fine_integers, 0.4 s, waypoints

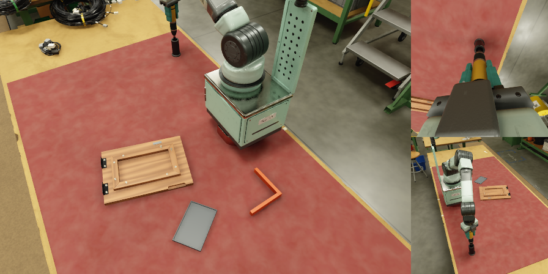R -19 -620 968, 0 0 -100, -95 -31 0, 32. Camera 552 655 1690, -33 -57 -76, -86 51 -1
-1910,-61963,96836,25442,-18389,-46,3181

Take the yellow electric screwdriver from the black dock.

16,-59860,102135,25913,-17706,-25,10
